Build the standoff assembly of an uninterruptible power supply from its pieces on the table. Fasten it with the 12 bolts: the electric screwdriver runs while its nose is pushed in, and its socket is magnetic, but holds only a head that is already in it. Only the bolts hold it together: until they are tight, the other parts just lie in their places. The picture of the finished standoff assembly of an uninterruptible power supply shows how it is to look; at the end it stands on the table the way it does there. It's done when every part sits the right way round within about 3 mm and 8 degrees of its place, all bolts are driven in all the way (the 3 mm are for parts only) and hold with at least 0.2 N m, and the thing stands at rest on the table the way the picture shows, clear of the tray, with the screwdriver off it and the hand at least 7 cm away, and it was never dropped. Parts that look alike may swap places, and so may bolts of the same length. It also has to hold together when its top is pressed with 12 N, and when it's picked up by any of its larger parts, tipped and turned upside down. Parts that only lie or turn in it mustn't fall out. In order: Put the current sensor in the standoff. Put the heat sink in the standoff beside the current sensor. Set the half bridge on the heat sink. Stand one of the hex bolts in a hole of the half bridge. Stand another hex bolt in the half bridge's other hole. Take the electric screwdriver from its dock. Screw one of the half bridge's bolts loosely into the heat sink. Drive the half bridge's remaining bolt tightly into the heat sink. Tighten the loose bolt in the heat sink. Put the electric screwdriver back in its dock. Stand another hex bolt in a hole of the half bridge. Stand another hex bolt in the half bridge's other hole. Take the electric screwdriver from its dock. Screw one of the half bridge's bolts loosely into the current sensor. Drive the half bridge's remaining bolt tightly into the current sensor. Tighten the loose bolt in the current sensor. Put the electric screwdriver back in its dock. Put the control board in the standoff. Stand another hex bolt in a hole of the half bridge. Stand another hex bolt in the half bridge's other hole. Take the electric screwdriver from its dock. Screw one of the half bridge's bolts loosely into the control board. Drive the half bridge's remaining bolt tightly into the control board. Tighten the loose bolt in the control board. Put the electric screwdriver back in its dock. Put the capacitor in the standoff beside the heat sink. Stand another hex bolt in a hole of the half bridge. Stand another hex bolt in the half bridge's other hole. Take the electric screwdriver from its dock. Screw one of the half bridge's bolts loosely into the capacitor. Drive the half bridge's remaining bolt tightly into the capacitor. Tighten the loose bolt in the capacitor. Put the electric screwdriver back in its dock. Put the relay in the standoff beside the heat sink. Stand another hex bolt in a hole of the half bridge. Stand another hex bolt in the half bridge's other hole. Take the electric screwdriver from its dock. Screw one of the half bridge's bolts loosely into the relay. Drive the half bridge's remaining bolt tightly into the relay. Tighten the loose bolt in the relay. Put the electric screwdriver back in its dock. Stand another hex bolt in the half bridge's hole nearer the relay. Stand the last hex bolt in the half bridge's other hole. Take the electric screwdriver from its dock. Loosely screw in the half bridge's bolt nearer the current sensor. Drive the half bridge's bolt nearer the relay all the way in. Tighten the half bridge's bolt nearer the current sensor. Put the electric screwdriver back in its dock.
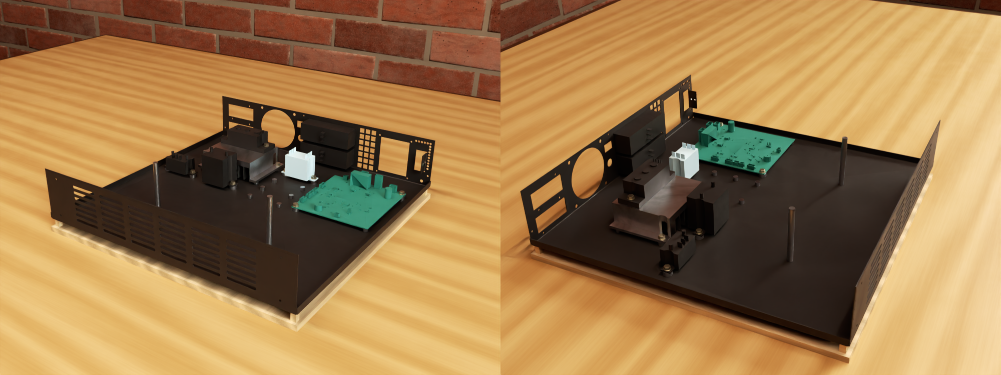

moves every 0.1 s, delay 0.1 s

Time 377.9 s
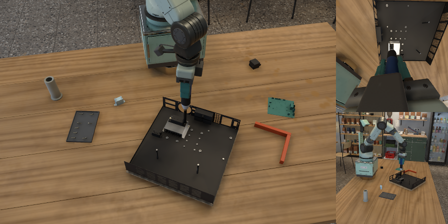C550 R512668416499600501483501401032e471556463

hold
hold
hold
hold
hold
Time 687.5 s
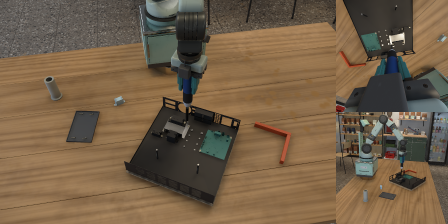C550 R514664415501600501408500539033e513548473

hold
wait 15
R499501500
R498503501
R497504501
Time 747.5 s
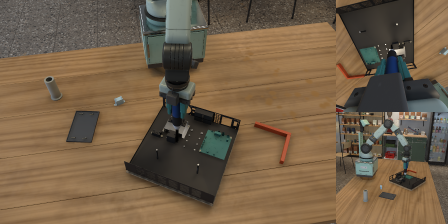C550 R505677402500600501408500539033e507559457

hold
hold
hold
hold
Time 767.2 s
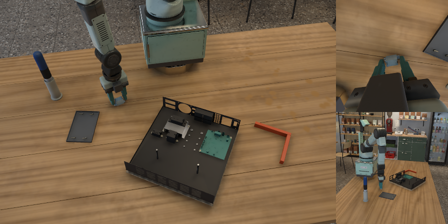C550 R446719454501600501413501451044e445578457

hold
R500501500500500500493
hold
R500500500500500500493
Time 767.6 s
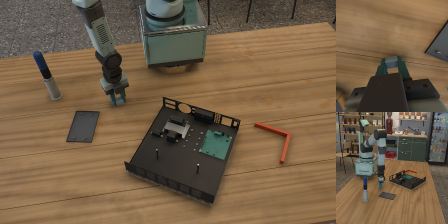C550 R446720454501600501413501451031e444580456

hold
R500500500500500500493
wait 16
R500499500
R500495500
R500489499
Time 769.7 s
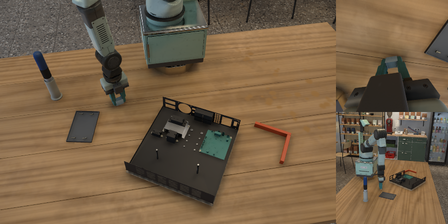C550 R446720454501600501413501451030e444580456

R503478495500496500500
R507469489500492500500
R515470478500484500500
R522474468500476500500
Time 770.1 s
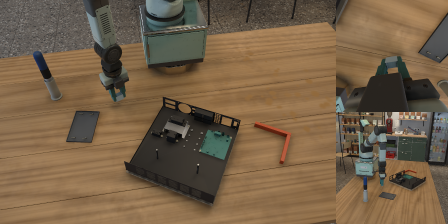C550 R448709451500600500417500444030e451571458

R527478464500472500500
R530482465500471500500e540489492
R535485466500469500500
R538488468500468500500
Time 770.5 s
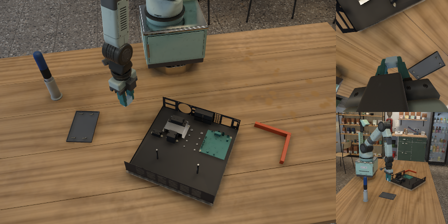C550 R461700435500600500449500414030e469563456

R541491472500468500500
R543493473500467500500
R544495474499468500500
R545496476499467500500
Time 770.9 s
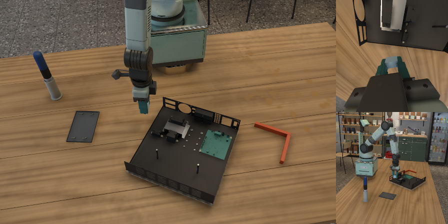C550 R479696423500600501496501400030e484562453

R547498478500466500500
R546500480500466500500
R545503484500466500500
R545507487500466500500
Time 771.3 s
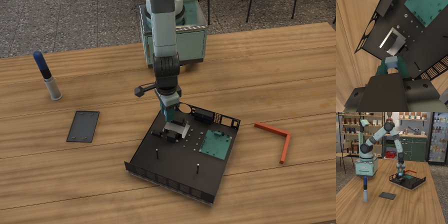C550 R496695415499600500541501409030e494563451

R543512492500466499500
R539516498500467499500e520515489
R534522501499471500500
R526526501499478500500
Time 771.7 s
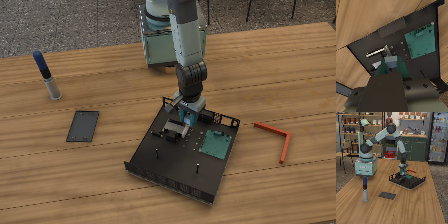C550 R517701411500600500584500446030e502569446

R514524501500488500500
R505518500
R501510500
R500503500500500500500
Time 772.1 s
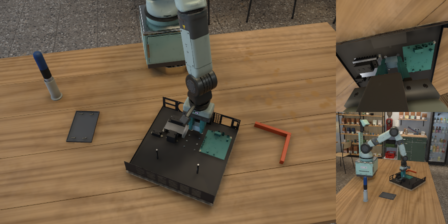C550 R523711411499600500592501460030e508577441

hold
hold
R499500500
hold
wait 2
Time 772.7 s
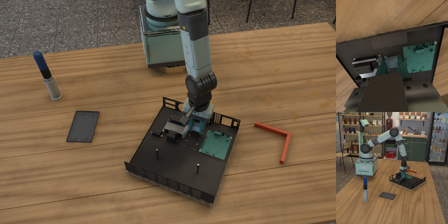C550 R523711411499600500592501460030e508578441

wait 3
R501502500
R501504500
R501505500499500500500
R501505500
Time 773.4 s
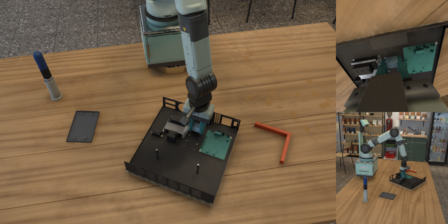C550 R523712411499600500592501460030e509578440

R500504501
R500504501
R500504500
R500504500
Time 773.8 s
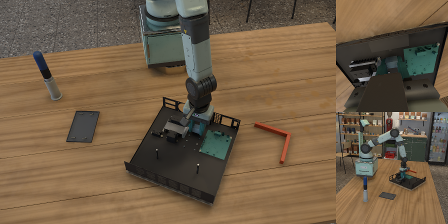C550 R523714412499600499592500460030e510580440

R501503500
R501503500
R500500500
hold
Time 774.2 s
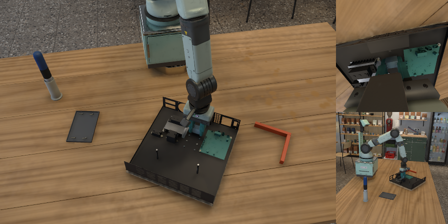C550 R523715411499600499592501460030e510581439

hold
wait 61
R500500500500500500515
R500500500500500500511
hold
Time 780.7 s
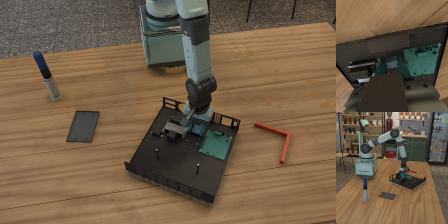C550 R523715412499600499592500460034e510580439

hold
hold
hold
R500498500
R500494500
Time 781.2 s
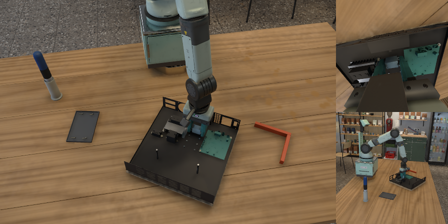C550 R523715412499600499592500460041e510580439

R500487500
R499477501499502500500
R493473504498508499493
R482477509495520498500
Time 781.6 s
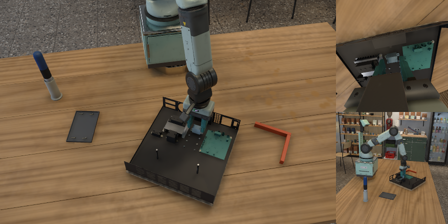C550 R522707412499600498591500458041e509575442

R474484513493530498500
R471490514492533497493
R471495512492533495493
R470497511492534495493
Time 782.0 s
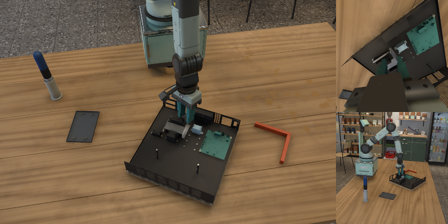C550 R511701417501599487564490424027e507566449

R470498510493534495493
R471498508495533495493
R471498507496533495493
R471499505496533496496
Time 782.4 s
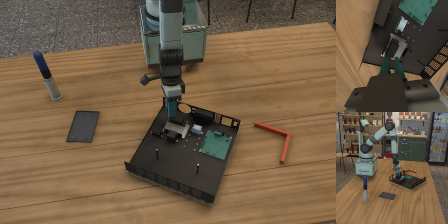C550 R498700421499597477517478404013e501563451

R471500504496533496500
R471501503496534496500e481501499
R471501501496534496500
R472501501496533497500
